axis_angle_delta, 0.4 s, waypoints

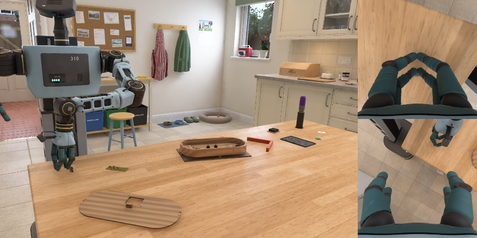R 404 -291 1000, -17 30 -94, 87 50 0, 112, tips 19 -66 131, 19 66 131, -19 66 131, -19 -66 131. L 407 -90 795, 3 -13 -99, -97 -25 0, 0, tips 19 6 132, 19 -8 132, -19 -8 131, -19 6 132. Base. Camera 1447 -216 1228, -83 50 -25, 51 86 2

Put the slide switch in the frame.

right position: 0.0 0.0 0.0; rotation: -0.99 0.14 -0.07 0.1; thumb: 0.0 0.0 0.0; index: 0.0 0.0 0.0; middle: 0.0 0.0 0.0; ring: 0.0 0.0 0.0
left position: -0.3 1.0 -0.4; rotation: -0.92 -0.37 0.08 0.3; gripper: 0.0; thumb: 0.0 -3.0 -2.1; index: 0.0 4.0 -3.3; middle: 0.0 4.0 -3.4; ring: 0.0 -4.2 -3.5
base: 0.0 0.0 0.0
